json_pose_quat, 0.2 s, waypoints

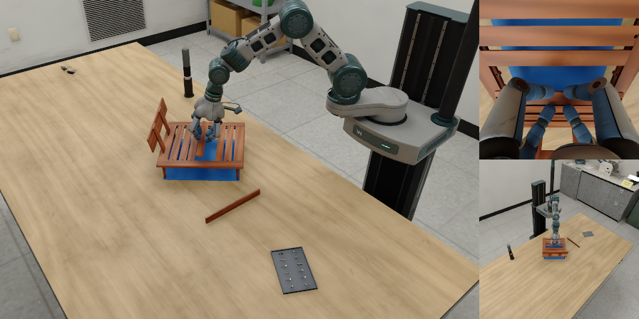R 573 -399 870, 18 -17 -97, 98 5 18, 28, tips 0 -24 154, 24 0 154, 0 22 153, -22 0 153. Base. Camera 1326 658 1746, -52 -60 -61, -75 66 0
{"arm": {"position": [0.573, -0.399, 0.870], "rotation": [0.126, 0.690, 0.713, 0.001], "gripper": 0.028, "thumb": [0.000, -0.024, 0.154], "index": [0.024, 0.000, 0.154], "middle": [0.000, 0.022, 0.153], "ring": [-0.022, 0.000, 0.153]}, "base": [0.000, 0.000, 0.000]}

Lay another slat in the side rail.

{"arm": {"position": [0.571, -0.400, 0.860], "rotation": [0.129, 0.689, 0.713, -0.001], "gripper": 0.013, "thumb": [0.000, -0.023, 0.154], "index": [0.020, 0.000, 0.152], "middle": [0.000, 0.019, 0.151], "ring": [-0.020, 0.000, 0.152]}}
